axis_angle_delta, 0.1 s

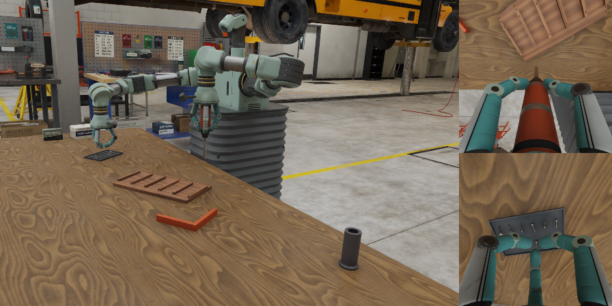R 601 -190 44, 0 -1 -100, 99 -16 0, 14, tips 0 -15 133, 13 7 133, -13 7 132. L 383 334 214, 0 1 -100, 50 -86 -1, 27, tips 0 23 145, 18 -10 145, -19 -10 145. Base. Camera 1074 1505 502, -54 -80 -27, -83 55 4

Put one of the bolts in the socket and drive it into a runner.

right position: 0.0 0.0 0.0; rotation: -0.26 -0.96 -0.13 0.1; thumb: 0.0 0.0 0.0; index: 0.0 0.0 0.0; middle: 0.0 0.0 0.0
left position: 0.3 -5.3 -0.2; rotation: -1.00 -0.02 0.07 0.7; gripper: 1.2; thumb: -0.1 -3.0 -1.8; index: -3.0 1.8 -2.2; middle: 3.7 2.5 -3.6
base: 0.0 0.0 0.0
